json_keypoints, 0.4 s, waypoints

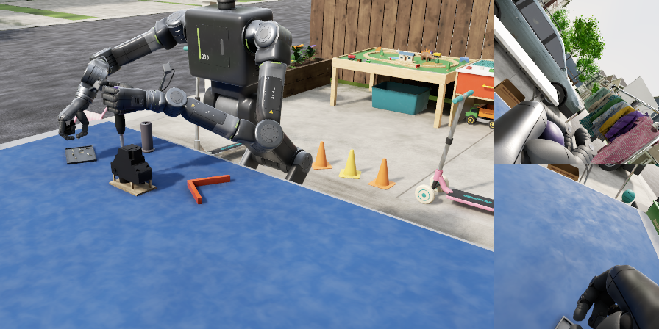R 540 -191 837, 3 19 -98, 96 -27 -2, 0, tips 18 37 106, 19 57 108, 6 44 74, -10 40 66, -21 39 60. L 542 -16 1040, 38 -92 12, -91 -39 -12, 0, tips 37 -64 103, 19 -35 71, 5 -34 70, -9 -30 66, -22 -31 61. Base. Camera 1397 1328 1423, -69 -62 -38, -66 75 0
{"right": {"points": [536.3, -214.5, 955.0, 530.8, -188.4, 837.5, 550.0, -193.8, 837.1], "thumb": [17.8, 36.9, 106.0], "index": [19.0, 56.8, 107.8], "middle": [6.1, 43.6, 74.2], "ring": [-9.8, 39.9, 65.9], "little": [-21.5, 39.0, 59.7]}, "left": {"points": [496.4, 94.1, 1025.7, 532.4, -20.0, 1039.2, 550.7, -12.2, 1041.5], "thumb": [36.6, -63.9, 102.6], "index": [19.3, -34.8, 71.3], "middle": [5.4, -33.6, 70.3], "ring": [-8.7, -30.1, 65.9], "little": [-21.7, -30.8, 60.7]}, "base": [0.0, 0.0, 0.000]}

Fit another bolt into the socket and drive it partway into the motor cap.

{"right": {"points": [525.5, -219.9, 934.9, 524.1, -217.7, 814.5, 542.3, -226.0, 815.8], "thumb": [17.9, 37.5, 105.9], "index": [19.0, 56.1, 107.7], "middle": [6.0, 43.7, 74.0], "ring": [-9.9, 39.9, 65.8], "little": [-21.4, 39.0, 59.8]}, "left": {"points": [497.1, 94.7, 1016.7, 533.7, -19.1, 1030.7, 552.0, -11.3, 1032.7], "thumb": [34.8, -65.6, 102.3], "index": [21.6, -45.9, 54.8], "middle": [5.3, -44.5, 60.4], "ring": [-10.5, -41.0, 53.2], "little": [-21.7, -41.5, 48.3]}, "base": [-0.4, 0.6, 0.000]}
